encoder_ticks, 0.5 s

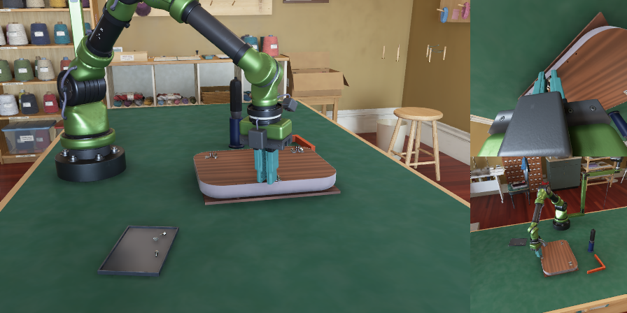R joints 47 40 16 89 -22 61 81, 396 -269 56, 6 7 -100, -78 63 0, 12. Camera 200 -1078 375, 15 94 -32, 99 -16 -1
2588,2498,2225,3062,1794,2743,2968,12

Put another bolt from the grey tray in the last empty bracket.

2567,2450,2198,3063,1772,2796,2994,12
